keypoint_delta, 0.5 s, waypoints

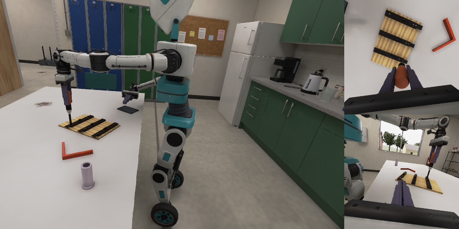R -309 485 1270, -8 13 -99, -100 0 8, 2. L -568 407 980, -1 100 0, 15 0 -99, 35. Base. Camera 578, 4 40 92, 99 -11 0

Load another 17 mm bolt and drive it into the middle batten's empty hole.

R499501500496499500505499499 L499508500500500508502500489 B500500500
